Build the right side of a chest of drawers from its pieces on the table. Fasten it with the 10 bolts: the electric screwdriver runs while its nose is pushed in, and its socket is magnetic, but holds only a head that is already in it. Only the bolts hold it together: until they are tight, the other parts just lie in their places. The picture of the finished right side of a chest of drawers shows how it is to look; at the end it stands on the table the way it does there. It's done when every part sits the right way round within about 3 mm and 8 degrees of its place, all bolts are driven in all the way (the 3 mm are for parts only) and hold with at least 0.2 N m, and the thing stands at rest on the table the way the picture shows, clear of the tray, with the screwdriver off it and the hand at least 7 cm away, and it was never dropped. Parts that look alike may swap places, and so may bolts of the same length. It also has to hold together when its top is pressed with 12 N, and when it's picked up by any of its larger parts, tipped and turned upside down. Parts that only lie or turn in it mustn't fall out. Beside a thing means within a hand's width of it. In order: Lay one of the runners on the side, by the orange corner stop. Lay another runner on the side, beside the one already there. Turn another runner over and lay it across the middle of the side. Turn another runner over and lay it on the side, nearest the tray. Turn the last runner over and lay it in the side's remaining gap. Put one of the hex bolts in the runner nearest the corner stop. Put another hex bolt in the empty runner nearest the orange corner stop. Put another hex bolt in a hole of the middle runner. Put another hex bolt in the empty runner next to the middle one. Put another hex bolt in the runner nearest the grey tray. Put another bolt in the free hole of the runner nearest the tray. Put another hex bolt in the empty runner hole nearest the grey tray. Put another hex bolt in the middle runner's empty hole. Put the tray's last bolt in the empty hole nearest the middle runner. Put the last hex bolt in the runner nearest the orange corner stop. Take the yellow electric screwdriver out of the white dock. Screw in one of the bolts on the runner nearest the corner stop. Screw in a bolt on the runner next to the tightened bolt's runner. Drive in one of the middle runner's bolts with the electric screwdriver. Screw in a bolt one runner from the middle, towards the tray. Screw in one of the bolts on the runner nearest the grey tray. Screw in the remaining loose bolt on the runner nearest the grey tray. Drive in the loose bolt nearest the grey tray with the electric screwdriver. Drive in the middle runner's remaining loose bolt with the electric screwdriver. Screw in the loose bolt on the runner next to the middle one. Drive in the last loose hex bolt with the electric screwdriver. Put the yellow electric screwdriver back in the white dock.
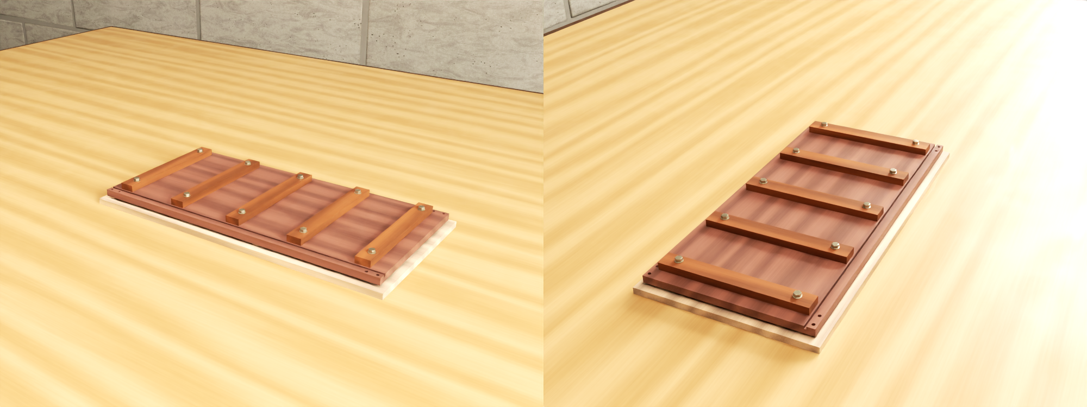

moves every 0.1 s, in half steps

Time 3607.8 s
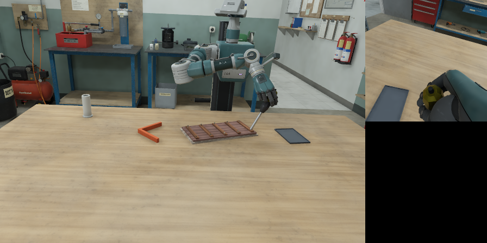C522 R603592538541591503498504400000t515540622i524548623m506550624r490544555l478542551e503568577

R491470511500502504500
R459458521499500488500
R426460527498500476500
R414468532498500470500m498483488e388524558
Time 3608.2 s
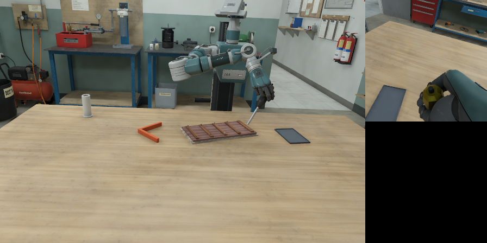C522 R596585541546589503497504400000t515540622i524548623m507550623r490544555l478542551e496567580

R408478536500500468500
R408482538500498468500
R408488538500498470500m499484489
R408490536500498470500
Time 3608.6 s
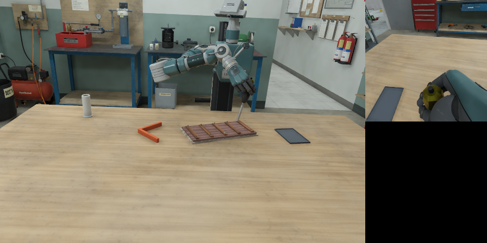C522 R578581548564576502499504400000t515540622i524548623m506550623r490544555l478542551e473573597

R422496531500498476500e413508606
R442502526499500480500m499484489
R469502516t499529485m499485489
R489502509500500496500
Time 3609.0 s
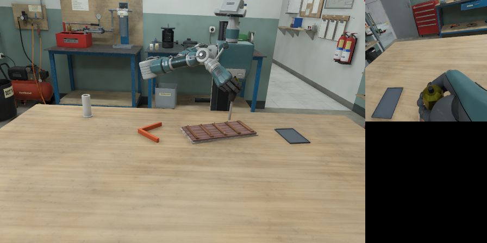C522 R565581553575566502499504400000t515540622i524548623m506550624r490544555l478542551e459574614

Rm499484489
Rm498483488
Rm498484488
R502498502m499484489
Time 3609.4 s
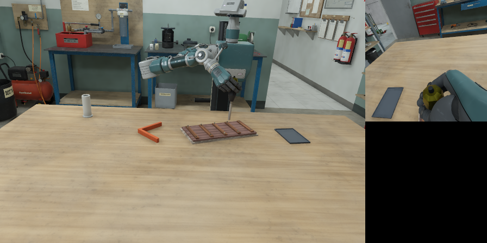C522 R565581553575566502500504400000t515540622i524548623m506550623r490544555l478542551e459574614

hold
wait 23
R500500504
R499502508
R499504510
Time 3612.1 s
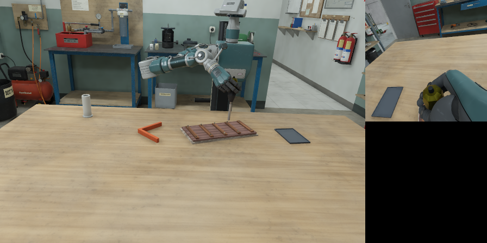C522 R565582554575566502500504400000t515540622i524549623m506550624r490544555l478542551e459574615

R499504512
R499504510
R499502510
R499502510
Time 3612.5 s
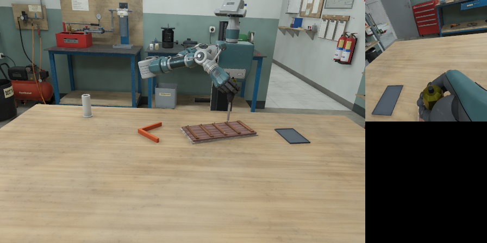C522 R564583556575566502500504400000t515540622i524549623m506550624r490544555l478542551e458574617

R499502508
R498500506
hold
R502498504
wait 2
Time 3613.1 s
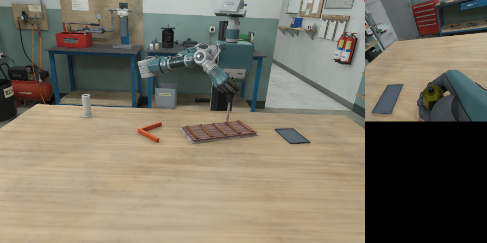C522 R564583556575566502500504400000t515540622i524549623m506550624r490544555l478542551e457574618

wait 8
R502498502
hold
hold
hold
hold
hold
hold
hold
R502500502
R500502502
hold
R502500502
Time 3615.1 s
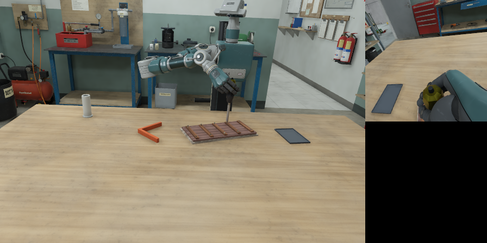C522 R563584556575566502500504400000t515540622i524549623m506550624r490544555l478542551e457575618

R504500502
Rt499528486
R502502502
hold
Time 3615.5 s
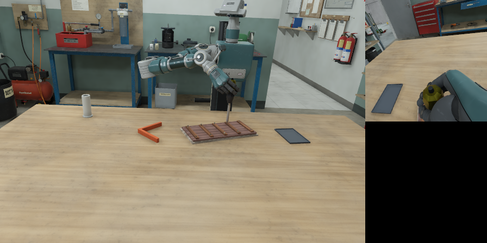C522 R564584556575566502500504400000t515540622i524548623m506550624r490544555l478542551e457575618

R500502504
R500500504
hold
R500500502
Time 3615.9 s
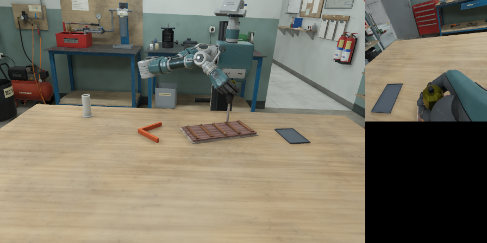C522 R564585557575566502500504400000t515540622i524548623m506550624r490544555l478542551e457575618

hold
hold
R502500502m499484488
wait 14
R502502502
R502504502
hold
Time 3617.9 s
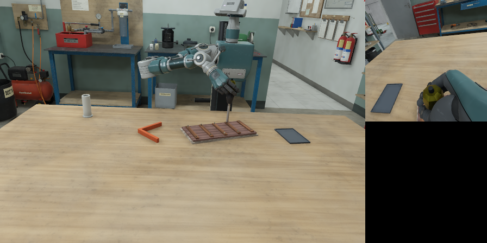C522 R564585557575566502500504400000t515540622i524548623m506550624r490544555l478542551e457575619

R502504502
R502506502
Rt498528486
R502504502
hold
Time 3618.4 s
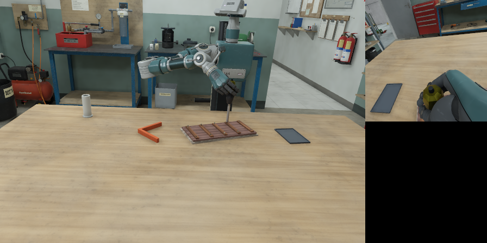C522 R564585557575566502500503400000t515540622i524548623m506550624r490544555l478542551e457575619

hold
hold
hold
R502504502502500500500
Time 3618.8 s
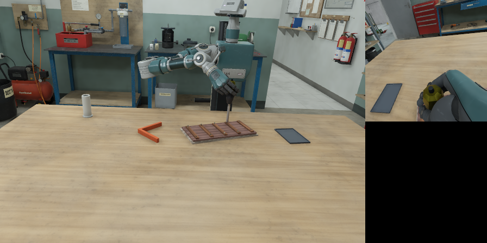C522 R564585556575566502500504400000t515540622i524548623m506550624r490544555l478542551e457575619

hold
hold
hold
hold
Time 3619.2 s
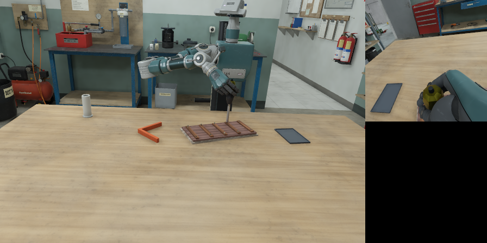C522 R563585556575566502500504400000t515540622i524548623m506550624r490544555l478542551e457575619

R504504504
hold
R502506504
hold
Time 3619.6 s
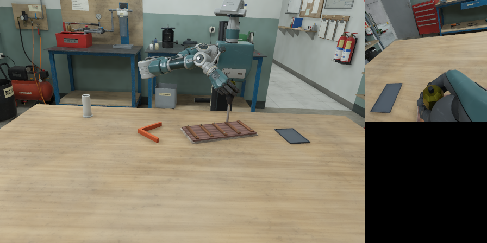C522 R564586557575566502500504400000t515540622i524548623m506550624r490544555l478542551e457575619

hold
R502504502
hold
hold
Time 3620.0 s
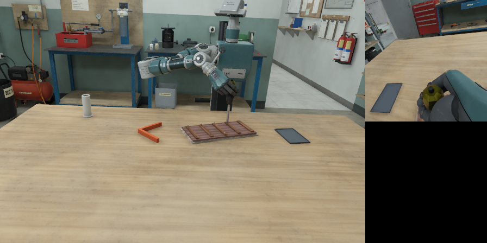C522 R564586557575566502500504400000t515540622i524548623m506550624r490544555l478542551e457575619

R504506502
hold
hold
hold
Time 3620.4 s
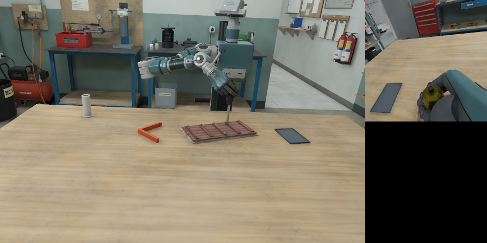C522 R564586556575566502500504400000t515540622i524548623m506550624r490544555l478542551e457576618

hold
R502506504
hold
hold
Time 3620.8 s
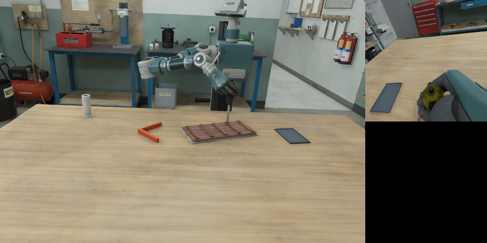C522 R564586557575566502500504400000t515540622i524548623m506550624r490544555l478542551e457576619

hold
hold
hold
hold
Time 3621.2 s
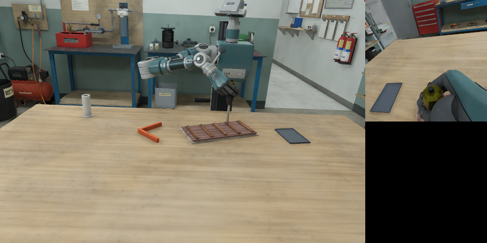C522 R564586557575566502500504400000t515540622i524548623m506550624r490544555l478542551e457576619

hold
hold
R502506502
hold
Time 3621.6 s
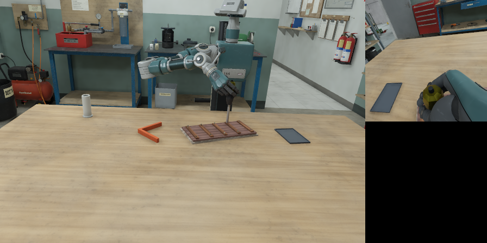C522 R564586556575566502500504400000t515540622i524548623m506550624r490544555l478542551e457576619

hold
R502506502
hold
hold
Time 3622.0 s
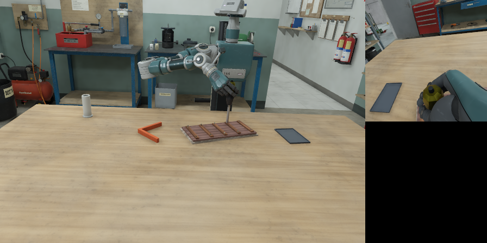C522 R564587556575566502500504400000t515540622i524548623m506550624r490544555l478542551e457576619

hold
R502506504
hold
hold
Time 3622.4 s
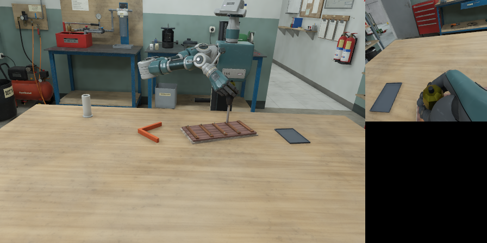C522 R564587556575566502500504400000t515540622i524548623m506550624r490544555l478542551e457576619

hold
hold
hold
hold
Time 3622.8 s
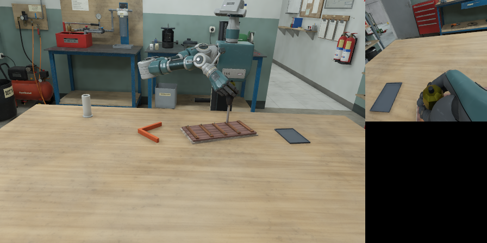C522 R564587556575566502500504400000t515540622i524548623m506550624r490544555l478542551e457576619

hold
hold
hold
R504504504
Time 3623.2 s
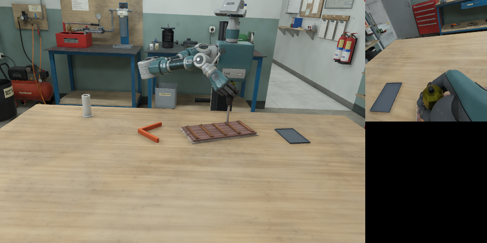C522 R564587556575566502500504400000t515540622i524548623m506550624r490544555l478542551e457576619

R506496504502500502500
R510492503500500506500
R520494503501500514500
R530498502501500520500
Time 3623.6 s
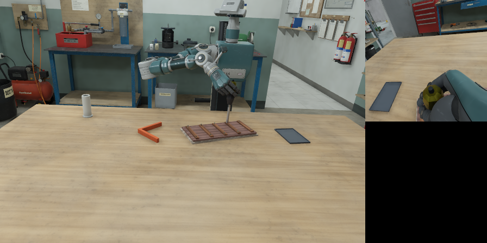C522 R565586557572569503500504400000t515540622i524548623m506551624r490544555l478542551e459576616

R536502502500500526500
R536502502500500528500
R536504502500500528500
R536506502500500526500
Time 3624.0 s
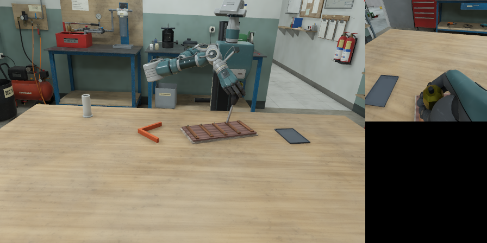C522 R571588556559581503499504400000t515540622i524548623m506551624r490544555l478542551e467575603

R538508503500500526500e550480443
R536508504500500528500
R534508502500500528500
R528502502500502524500
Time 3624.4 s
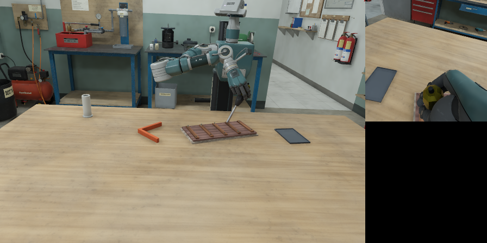C522 R577590557546589503499504400000t515540622i524548623m506551624r490544555l478542551e478571592

R512482501
R490462497500500500500
R455456489501500484500
R431464483500500472500
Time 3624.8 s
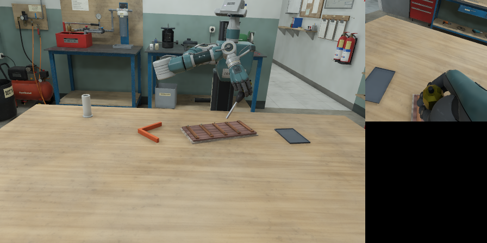C522 R576585555543590503498504400000t515540622i524548623m506550624r490544555l478542551e478568592

R414472480500500464500
R412480478499500462500
R412486476500500464500
R418494477500500466500
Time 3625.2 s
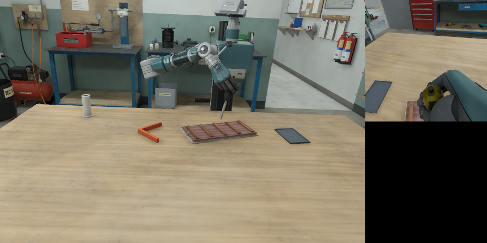C522 R559581551564577503499505400000t515540622i524548623m506550624r490544555l478542551e460573612

R433498482500500472500
R453502489499502480500
R480502495
R496500500
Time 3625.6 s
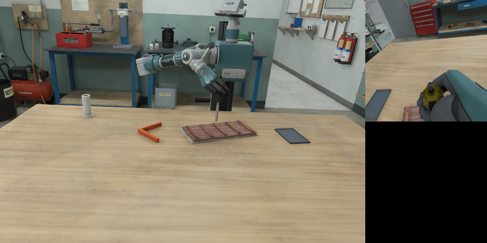C522 R549581548575566502499505400000t515540622i524548623m506550624r490544555l478542551e454573624

R502498502
hold
hold
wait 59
R502500504500498500500
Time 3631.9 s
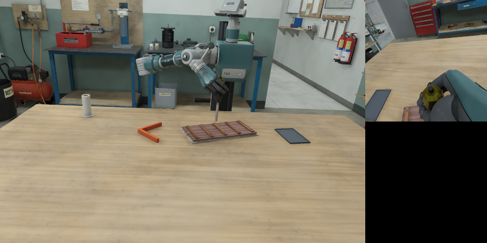C522 R549581548575566502499505400000t515540622i524548623m506550624r490544555l478542551e454573624

R500502506
R501502508
R501502510
R501502512
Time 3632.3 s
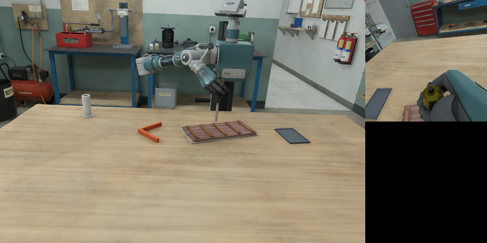C522 R549582549575566503500505400000t515540622i524548623m506550624r490544555l478542551e453573625

R499504512
R499504510
R499502508
R501500508
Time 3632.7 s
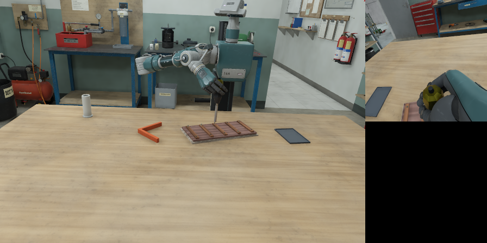C522 R548583550575566503500505400000t515540622i524548623m506550624r490544555l478542551e452572627

R500500506
hold
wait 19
R502498502
R502500502
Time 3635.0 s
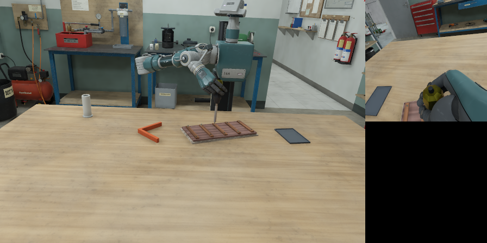C522 R548583551575566503500505400000t515540622i524548623m506550624r490544555l478542551e452572628

hold
R502500502
R502500502
R502502502
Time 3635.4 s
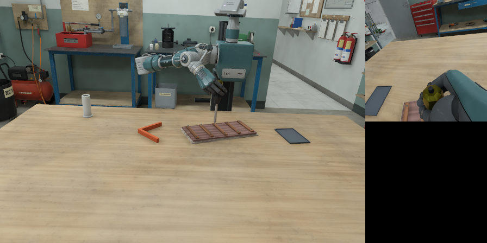C522 R548584551575566503500505400000t515540622i524548623m506550624r490544555l478542551e452572628

R500502502
R500502502
hold
R502504502
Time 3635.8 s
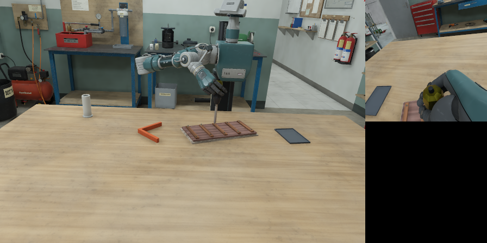C522 R548584551575566503500504400000t515540622i524548623m506550624r490544555l478542551e452572628

hold
hold
hold
hold
R502502502
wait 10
Ri496490495
hold
Ri497489495
R502504502i497486493
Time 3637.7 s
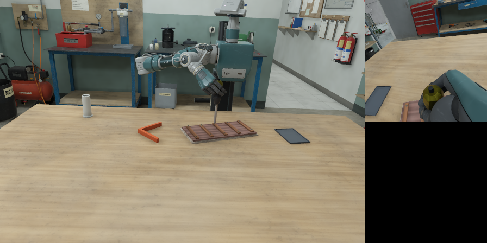C522 R548584551575566503500504400000t515540622i522549623m506550624r490544555l478542551e452572628

R502506504
Ri496493497
R502506502i497497499
R502508502i497496498
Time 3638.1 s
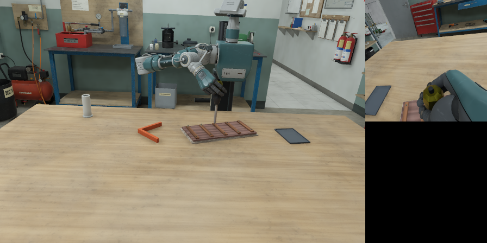C522 R548584551575566503500504400000t515540622i524549623m506550623r490544555l478542551e452573628

Ri497489495
R502508504
Ri496491496
Ri496498499
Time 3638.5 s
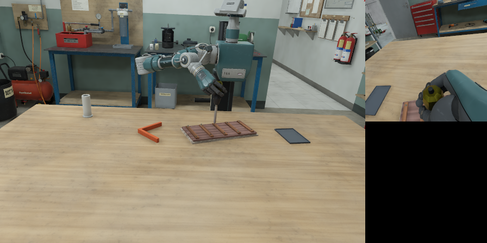C522 R548585551575566503500504400000t515539622i525547623m506550623r490544555l478542551e452573629

R504506502i496496499
Ri497490495
Ri496487494
Ri496488494
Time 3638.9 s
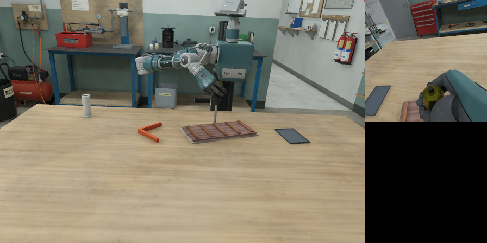C522 R548585551575566503500504400000t515540622i525548623m506550623r490544555l478542551e452573628

R504506502i496493497
hold
R502506502i497491496
Ri497489495
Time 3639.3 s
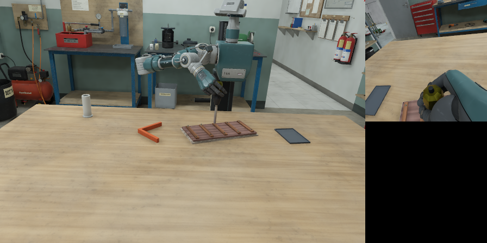C522 R548585551575566503500504400000t515540622i523549623m506550623r490544555l478542551e452573628

hold
R502506502i496493497
Ri496495498
Ri496494497
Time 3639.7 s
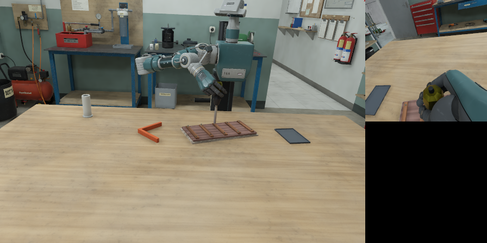C522 R548585551575566503500504400000t515540622i524549623m506550623r490544555l478542551e452573628

R504506504i496490495
Ri496488494
R502506504
Ri497487494
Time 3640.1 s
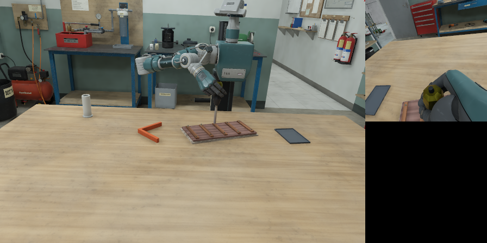C522 R548586551575566503500504400000t514540622i521549623m506550623r490544555l478542551e452573629

Ri498485493
Ri497487494
R502506502i497491496
hold
